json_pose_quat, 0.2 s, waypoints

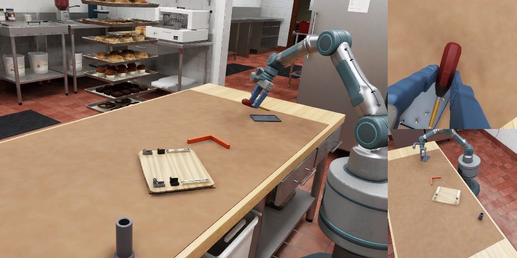R 678 -231 86, 31 30 -90, 84 -52 12, 30. Base. Camera -102 1409 609, 53 -77 -36, -81 -59 7
{"arm": {"position": [0.678, -0.231, 0.086], "rotation": [0.052, -0.845, -0.487, -0.216], "gripper": 0.030}, "base": [0.000, 0.000, 0.000]}

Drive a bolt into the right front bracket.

{"arm": {"position": [0.680, -0.195, 0.112], "rotation": [0.047, -0.846, -0.487, -0.213], "gripper": 0.000}, "base": [0.000, -0.001, 0.000]}
